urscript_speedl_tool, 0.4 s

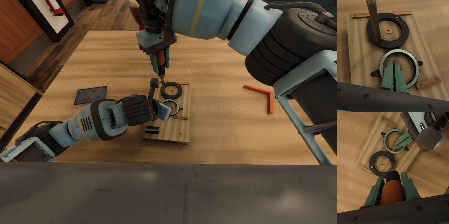R -26 283 363, 7 100 -7, -79 1 -61, 37. L -12 427 286, 34 75 57, 86 0 -51, 2. Base. Camera 475, 0 86 52, 100 0 0

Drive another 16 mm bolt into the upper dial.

speedl(in_tool([0.000, 0.001, 0.002, 0.01, 0.00, -0.01]), a=5) # right
rq_move(135) # right
speedl(in_tool([0.000, 0.000, 0.000, 0.00, 0.00, 0.00]), a=5) # left
rq_move(255) # left
set_base([0.000, 0.000, 0.000])
